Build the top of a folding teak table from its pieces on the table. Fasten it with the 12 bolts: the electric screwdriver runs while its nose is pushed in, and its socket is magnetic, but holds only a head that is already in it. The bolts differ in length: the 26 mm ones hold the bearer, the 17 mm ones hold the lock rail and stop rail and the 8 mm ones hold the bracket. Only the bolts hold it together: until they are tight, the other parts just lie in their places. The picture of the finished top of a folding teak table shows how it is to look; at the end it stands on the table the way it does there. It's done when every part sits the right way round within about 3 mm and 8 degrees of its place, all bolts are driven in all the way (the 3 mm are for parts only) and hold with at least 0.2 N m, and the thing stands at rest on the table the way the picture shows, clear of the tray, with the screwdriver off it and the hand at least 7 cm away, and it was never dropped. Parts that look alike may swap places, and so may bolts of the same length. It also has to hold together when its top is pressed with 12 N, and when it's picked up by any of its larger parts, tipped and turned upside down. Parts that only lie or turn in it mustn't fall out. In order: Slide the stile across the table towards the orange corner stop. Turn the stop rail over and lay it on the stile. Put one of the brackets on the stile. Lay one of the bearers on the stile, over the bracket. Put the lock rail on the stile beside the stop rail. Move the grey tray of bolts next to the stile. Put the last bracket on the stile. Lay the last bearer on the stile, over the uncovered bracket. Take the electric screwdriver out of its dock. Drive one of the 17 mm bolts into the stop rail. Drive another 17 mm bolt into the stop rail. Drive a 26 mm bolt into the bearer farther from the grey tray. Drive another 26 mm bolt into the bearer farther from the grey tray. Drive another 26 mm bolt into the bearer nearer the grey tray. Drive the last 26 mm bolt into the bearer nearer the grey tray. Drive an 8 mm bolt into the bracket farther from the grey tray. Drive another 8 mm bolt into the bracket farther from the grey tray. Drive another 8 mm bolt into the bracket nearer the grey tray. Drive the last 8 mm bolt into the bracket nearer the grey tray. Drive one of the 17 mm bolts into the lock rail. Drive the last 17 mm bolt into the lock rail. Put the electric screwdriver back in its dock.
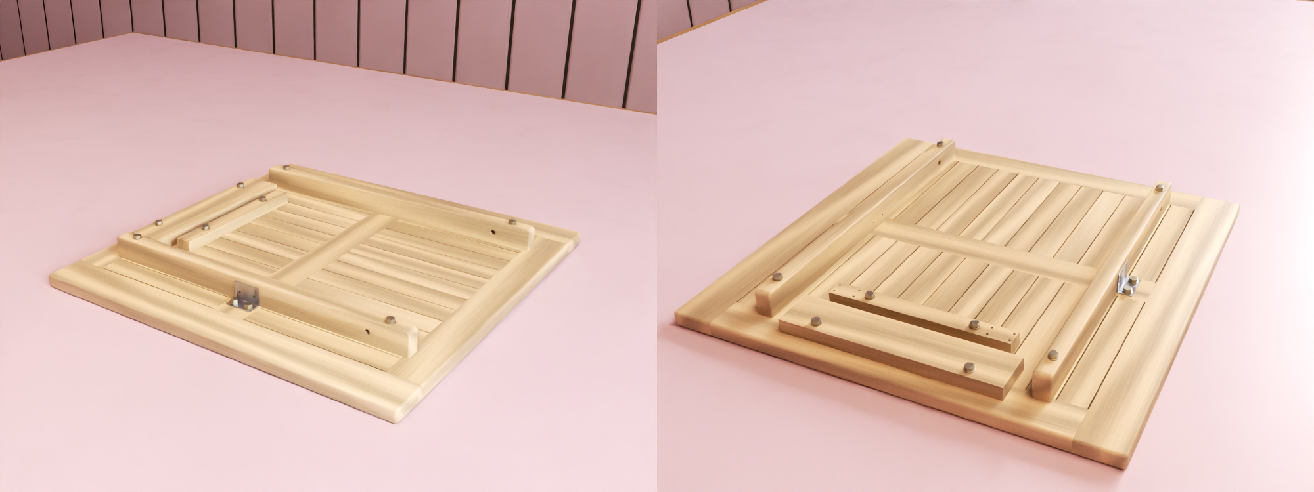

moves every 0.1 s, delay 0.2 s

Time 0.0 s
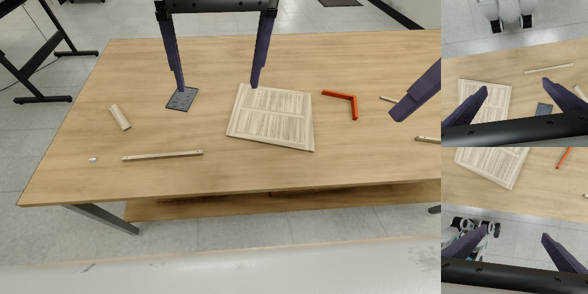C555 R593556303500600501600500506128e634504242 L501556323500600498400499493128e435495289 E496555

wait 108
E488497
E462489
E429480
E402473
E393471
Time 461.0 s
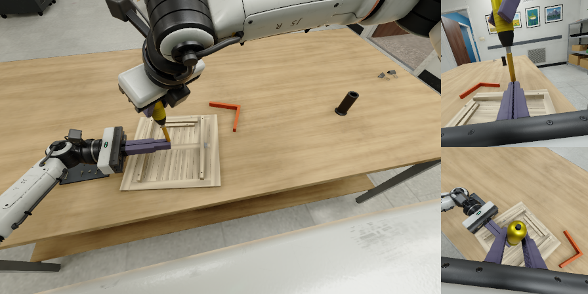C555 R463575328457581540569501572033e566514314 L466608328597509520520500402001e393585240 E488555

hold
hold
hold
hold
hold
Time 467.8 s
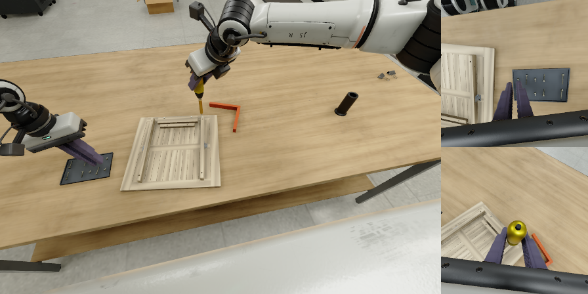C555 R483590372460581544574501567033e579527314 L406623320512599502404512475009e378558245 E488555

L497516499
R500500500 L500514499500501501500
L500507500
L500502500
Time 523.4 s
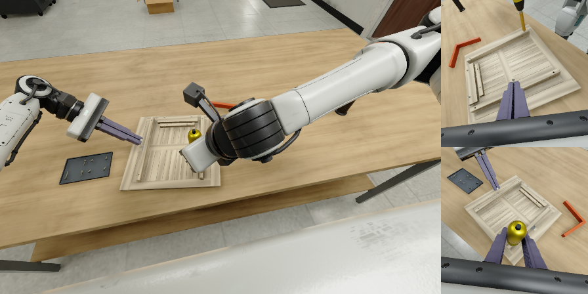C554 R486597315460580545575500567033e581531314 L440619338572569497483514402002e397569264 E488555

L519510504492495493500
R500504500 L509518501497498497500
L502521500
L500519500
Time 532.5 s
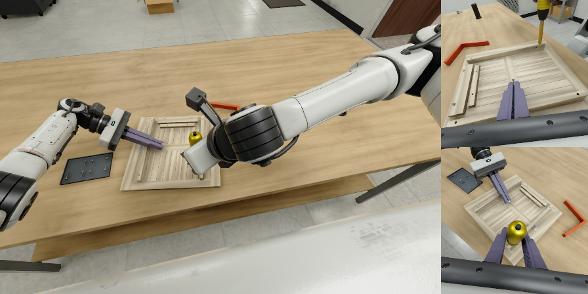C554 R486599315460580545575500567033e582537314 L452630341583556496494500400002e413571273 E488555

R500491499
R499483499
R498471499 L499503500
R497465501500501500500 L499501500
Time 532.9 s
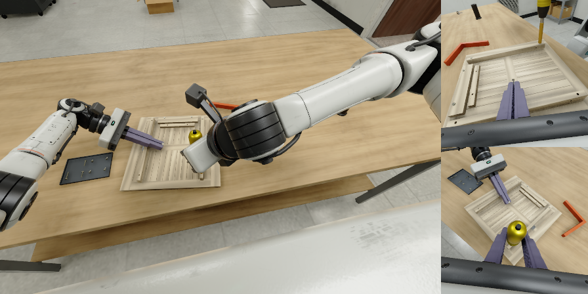C555 R486597315460580544575501567033e582536313 L452630341583556495494500400002e413571273 E488555

R493468504499506500500 L500494499500499500500
R486476509499513499500 L502483498500498498500
R481485512499519499500 L508479492501495494500
R478492514499522499500 L515481483501491489500
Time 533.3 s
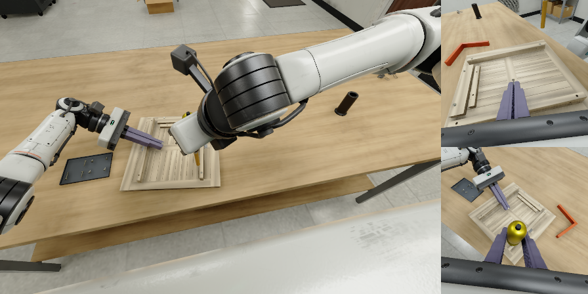C555 R484585315462581545577501564033e580527314 L452629340583556496495500400002e411572271 E488555

R477494516500522500500 L520484477501489484500
R476495516501524500500 L524484475502487481500
R477496517502526501500 L526486476501487482500
R477496515503524501500 L517490483501492487500
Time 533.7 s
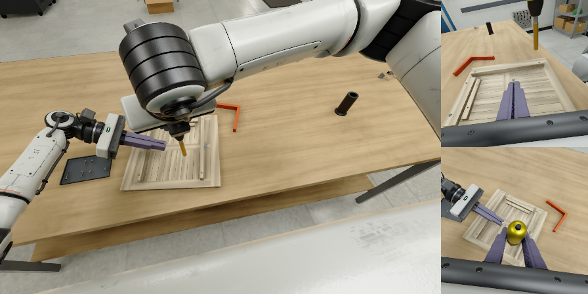C554 R474580322481582553595500533033e559523315 L459620333591541509509502400002e402583255 E488555

R481497512503519501500 L508495492501496493500
R489499508503510501500 L503499498500499497500
R496501503502503501500
R499501501
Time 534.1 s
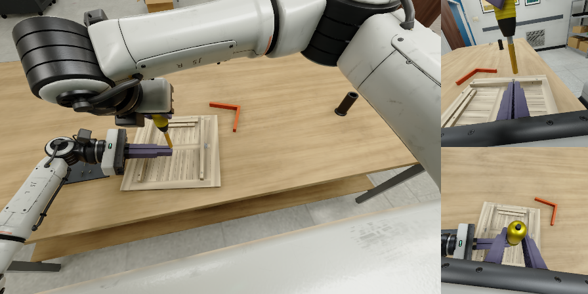C555 R465579328499581559600500500033e539522311 L466617327594527520520500402002e401592238 E488555

R500500500500500500500
L500500499
hold
hold
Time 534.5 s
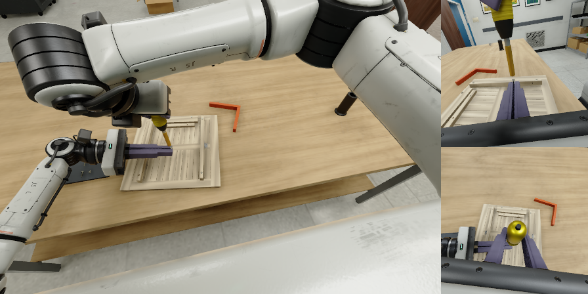C555 R464579329500580560600501499033e537522311 L466617327594526519520500402002e401592238 E488555

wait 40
R500501500
R500505499
R501507499
R501506499
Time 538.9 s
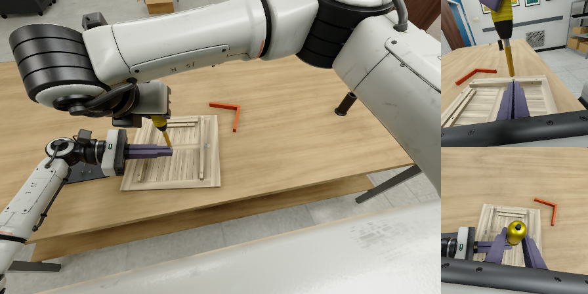C555 R464580329500580560600501499033e537523311 L466617327594526519520500402002e401592238 E488555

R501504500
R499502501
hold
R500500498500500500500 L500499500500500499500
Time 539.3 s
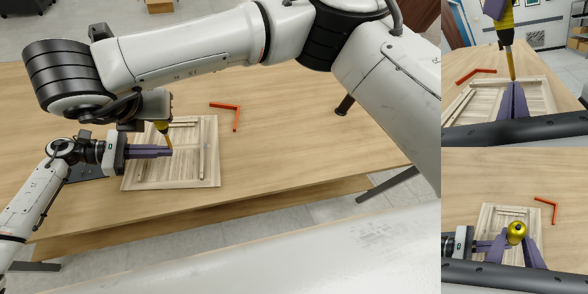C555 R465583329500580560600501499033e537524311 L466617327594526520520500402002e401592238 E488555

R501500498
R502500500
hold
R500500502
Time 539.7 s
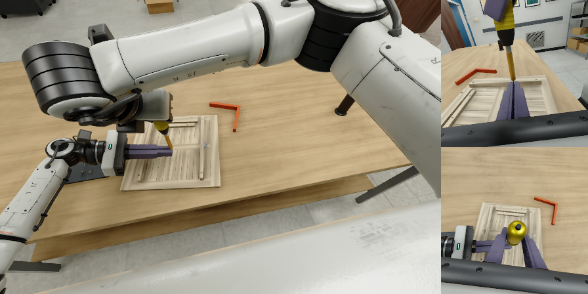C555 R465583329500580560600501499033e537524311 L466617327595526519520500402002e401592238 E488555

R499500501
R499500500
R499500498
R500501499
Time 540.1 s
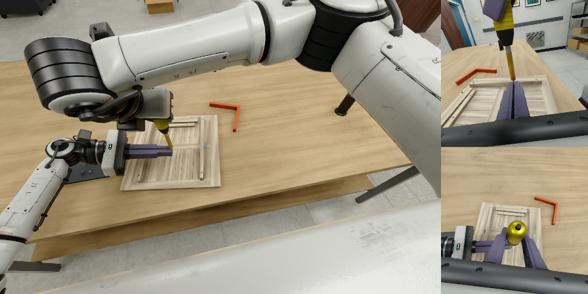C555 R465583329500580560600501499033e537524311 L466617327595526520520500402002e401592238 E488555

R501501499500496500500
R500500500500486500500
R499500499500477500500
R499500499499473500500
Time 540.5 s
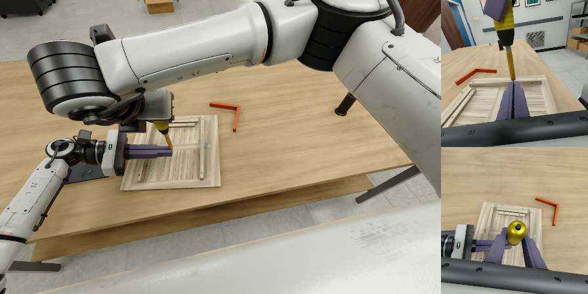C555 R465583329497580560600501505033e538524311 L466617327595526519520500402002e401592238 E488555

R498500499499473500500
R497500499499473499500e535506505
R497500498500473499500
R497500498500473500500
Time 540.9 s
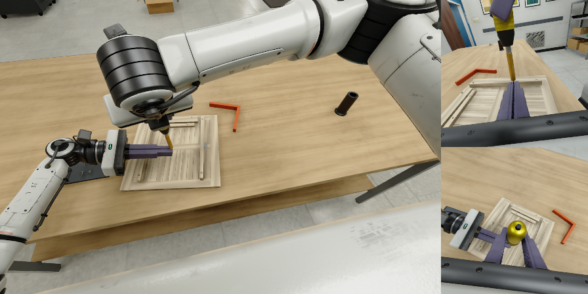C555 R464583329473580554590501543033e552523315 L466617327595526520520500402001e401592238 E488555

R498499498500472500500
R499500498499472500500
R499500499499480500500
R500500500500501500500
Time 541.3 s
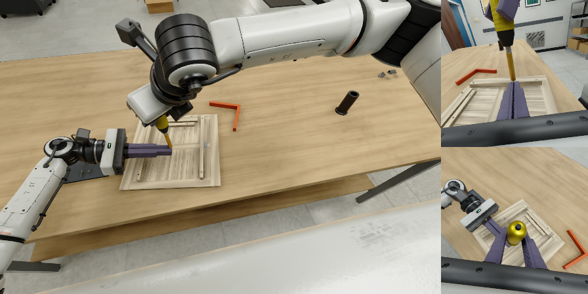C555 R463582328454580538564500577033e567525315 L465616327595526520520500402001e401592238 E488555

R500500501500519500500
R501500501500527500500
R501500501500525500500
R501500501500514500500
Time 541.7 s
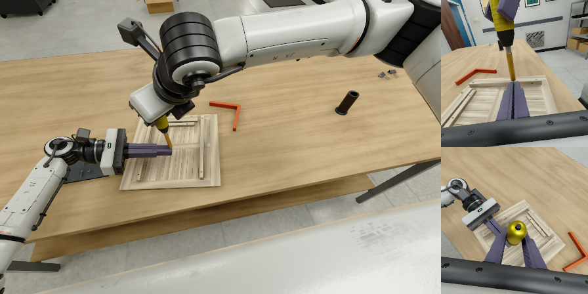C554 R463582328457580541570501572033e568526315 L466616327595526519520500402001e401592238 E488555

hold
hold
hold
hold
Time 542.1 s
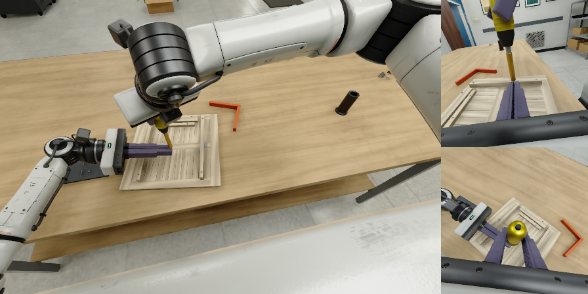C555 R463582328465580549581501558033e560524315 L466616327595526520520500402002e401592238 E488555

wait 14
R500498500500502500500
R501495499499505500500
R501494499499513499500
R501495499498521499500
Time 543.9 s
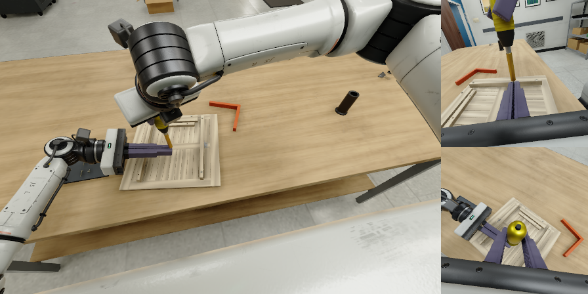C555 R463582328465580549582501557033e559524315 L466616327595526519520500402002e401592238 E488555

R501495500499526500500
R502495501501526500500
R502496500501524500500
R502496500502521500500
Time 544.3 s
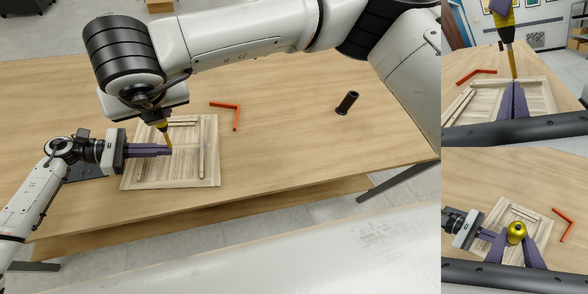C555 R464580329481581555595501532033e549522314 L466616327595526520520500402002e401592238 E488555

R501497500502513500500
hold
hold
hold
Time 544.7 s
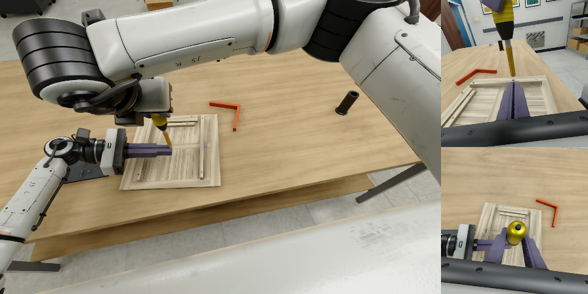C555 R465579329498580560600500503033e538521311 L466616327595526520520500402002e401592238 E488555

hold
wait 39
R500501500
R500504500
R500506500
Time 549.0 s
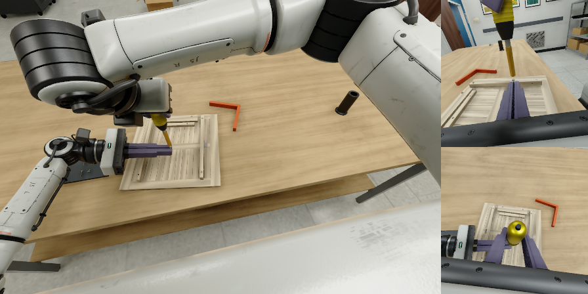C555 R465579329498580560600500503033e538521311 L466616327595526520520500402002e401592238 E488555

R500505500
R500503500
R501501499
R501500498
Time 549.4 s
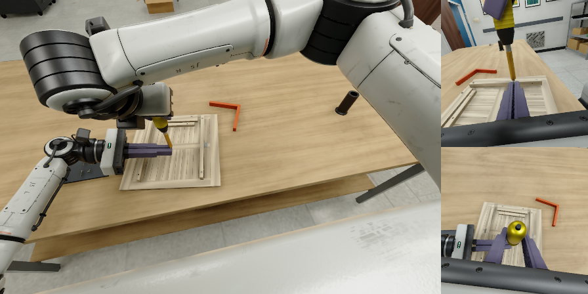C555 R465581329498580560600500503033e538522311 L466616327595526520520500402002e401592238 E488555

R499499499
R498500500
R498500502
R500500502
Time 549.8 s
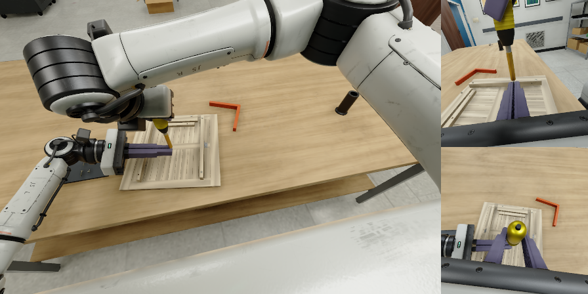C555 R465581329498580560600501503033e538522311 L466616327595526519520500402002e401592238 E488555

R502500501
R502500499
R500500499
R498500499
